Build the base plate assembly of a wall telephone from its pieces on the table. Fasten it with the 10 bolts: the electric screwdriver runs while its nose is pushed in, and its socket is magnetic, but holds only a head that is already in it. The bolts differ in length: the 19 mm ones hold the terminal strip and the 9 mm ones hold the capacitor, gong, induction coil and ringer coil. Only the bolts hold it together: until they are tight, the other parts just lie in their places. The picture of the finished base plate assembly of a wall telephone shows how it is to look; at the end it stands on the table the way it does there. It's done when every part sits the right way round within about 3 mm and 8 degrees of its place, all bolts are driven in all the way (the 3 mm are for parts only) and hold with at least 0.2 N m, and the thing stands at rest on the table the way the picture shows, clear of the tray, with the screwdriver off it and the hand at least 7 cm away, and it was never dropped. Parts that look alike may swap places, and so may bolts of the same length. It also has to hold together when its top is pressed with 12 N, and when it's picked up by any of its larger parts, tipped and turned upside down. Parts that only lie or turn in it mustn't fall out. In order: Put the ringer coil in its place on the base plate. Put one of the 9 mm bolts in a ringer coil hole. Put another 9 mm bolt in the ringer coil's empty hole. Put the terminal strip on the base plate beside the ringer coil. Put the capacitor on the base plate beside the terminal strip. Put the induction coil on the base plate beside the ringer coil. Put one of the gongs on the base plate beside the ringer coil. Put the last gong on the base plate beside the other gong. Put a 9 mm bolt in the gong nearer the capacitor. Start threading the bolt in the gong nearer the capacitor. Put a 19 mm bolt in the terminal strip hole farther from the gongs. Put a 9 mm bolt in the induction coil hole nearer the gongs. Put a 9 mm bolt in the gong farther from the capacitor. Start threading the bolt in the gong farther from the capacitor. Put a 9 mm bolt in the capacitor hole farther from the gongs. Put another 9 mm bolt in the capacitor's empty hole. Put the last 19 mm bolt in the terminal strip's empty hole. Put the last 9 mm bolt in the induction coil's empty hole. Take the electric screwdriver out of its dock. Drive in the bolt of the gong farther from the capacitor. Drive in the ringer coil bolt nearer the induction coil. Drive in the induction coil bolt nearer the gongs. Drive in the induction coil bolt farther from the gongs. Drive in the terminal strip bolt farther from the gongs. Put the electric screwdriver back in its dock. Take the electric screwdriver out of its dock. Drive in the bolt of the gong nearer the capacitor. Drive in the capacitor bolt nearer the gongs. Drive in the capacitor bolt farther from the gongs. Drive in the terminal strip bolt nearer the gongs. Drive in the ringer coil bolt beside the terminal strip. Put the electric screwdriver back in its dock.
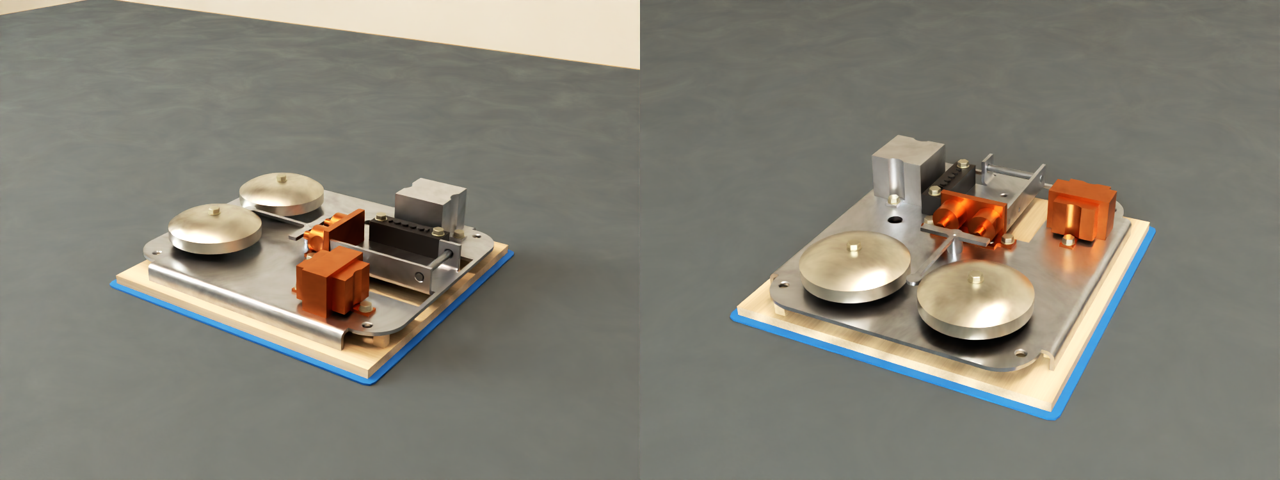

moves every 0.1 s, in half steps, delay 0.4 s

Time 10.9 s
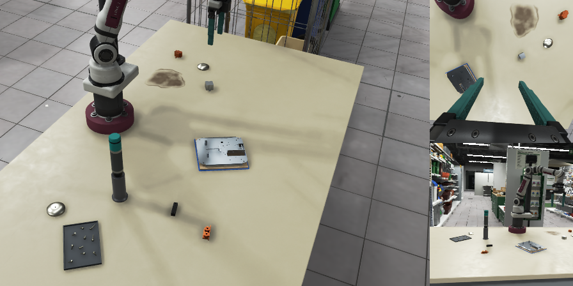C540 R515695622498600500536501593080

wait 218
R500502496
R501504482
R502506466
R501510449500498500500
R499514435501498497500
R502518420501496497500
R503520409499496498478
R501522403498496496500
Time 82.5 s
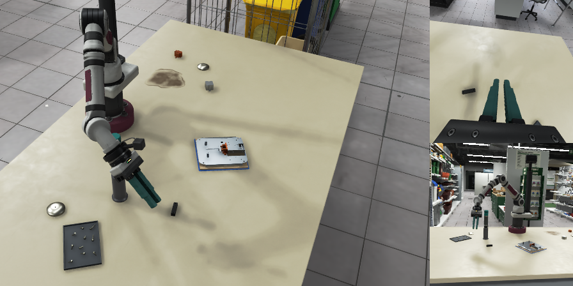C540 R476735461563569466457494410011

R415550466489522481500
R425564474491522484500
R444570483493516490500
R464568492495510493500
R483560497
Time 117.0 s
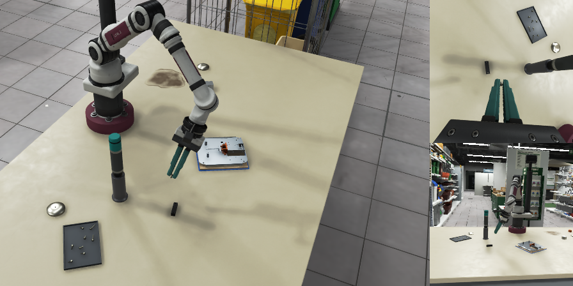C540 R488744501467591473408476531006

R572492584528482483500
R568496584528480483500
R564504581527480482500
R562522575525480482500
R557540564523480483500
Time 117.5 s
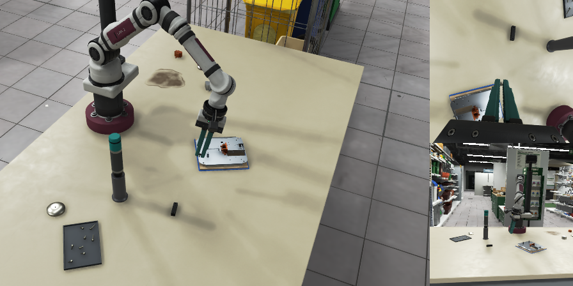C540 R508741523482598493402483512006

R541554543518486487500
R523560523509494491500
R510558509505498496500
R502552504
R498538501499500498500
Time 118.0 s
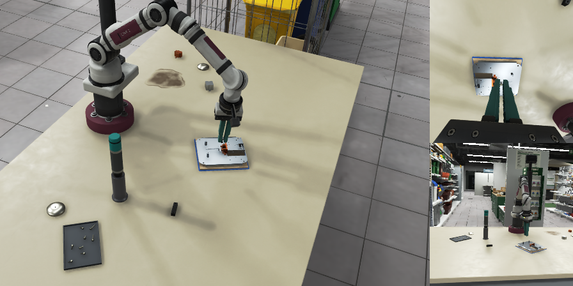C540 R525745544496599513401497490006

R498526501
R500514500
R500504500
hold
hold
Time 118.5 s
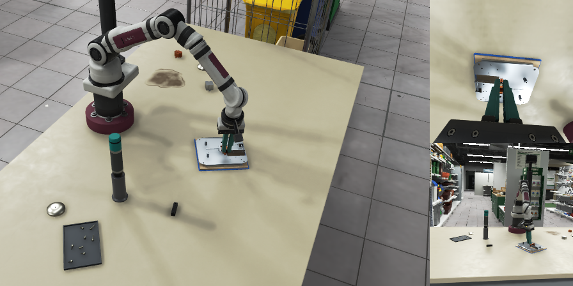C540 R528758547499598518401502486006

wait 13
R499502503
R498502505
R500502504
R501502502
R501502502
R500502500
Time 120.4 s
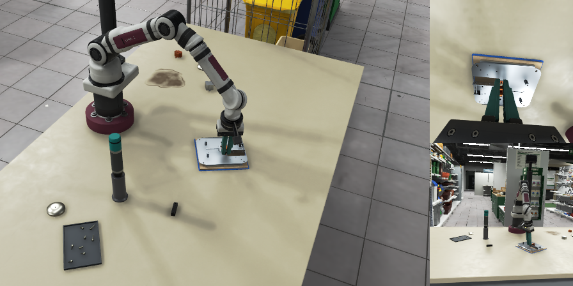C540 R528760547500598518401502486006

R500502500
hold
R500502500
R500502500
R500502500
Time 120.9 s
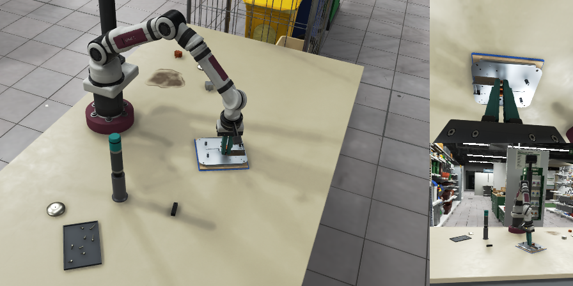C540 R528761548500598518401502486006

R501504502
hold
R501504502
hold
R499502503
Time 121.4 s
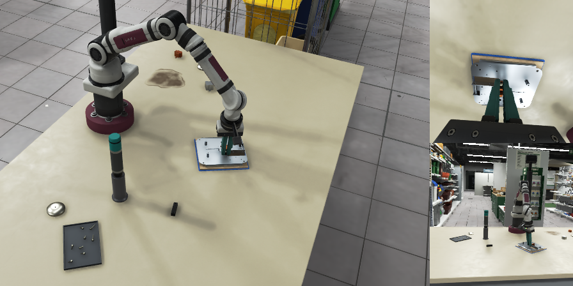C540 R528761548499598518401502486006

R499502503
hold
hold
hold
hold
